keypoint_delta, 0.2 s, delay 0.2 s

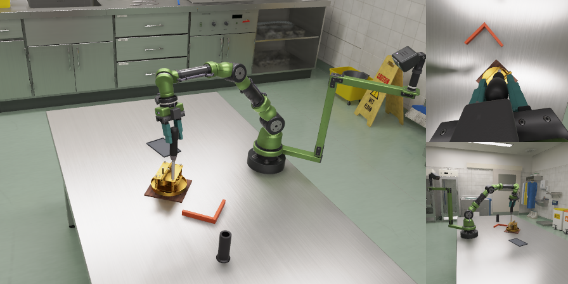R -88 806 1426, 19 96 -20, -75 1 -66, 38. Camera 1079, 3 50 87, 100 -7 0

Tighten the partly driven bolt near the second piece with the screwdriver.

R500504500473500475529500526
